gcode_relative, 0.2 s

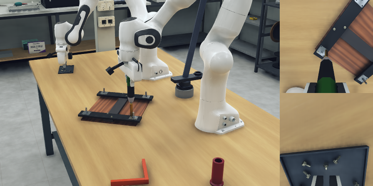R 511 -689 33, 0 0 -100, -36 -93 0, 9. L 379 180 200, 1 0 -100, 0 -100 0, 30. Camera 908 1616 789, -34 -86 -39, -93 38 -1

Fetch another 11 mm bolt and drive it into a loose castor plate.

T1 G91 G1 X0.0 Y0.0 Z0.0 A0.0 B0.0 C0.0 S9.7
T2 G91 G1 X0.0 Y0.0 Z0.0 A0.0 B0.0 C0.0 S0.2
